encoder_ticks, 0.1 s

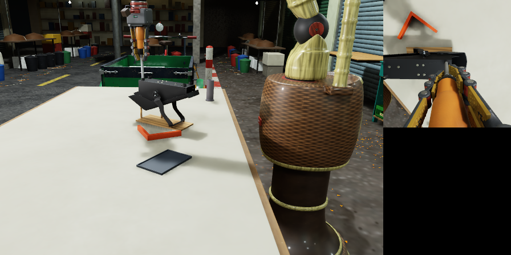R joints -2 26 18 76 0 61 117, 695 16 272, -2 -1 -100, 91 -42 -1, 25. Torso joints 215. Base. Camera 454 1289 400, 3 -95 -31, -100 -3 1
2030,2339,2254,2908,2043,2745,3377,25,215,0,0,2048

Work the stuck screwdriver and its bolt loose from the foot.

2028,2339,2255,2908,2038,2747,3381,7,215,0,0,2048
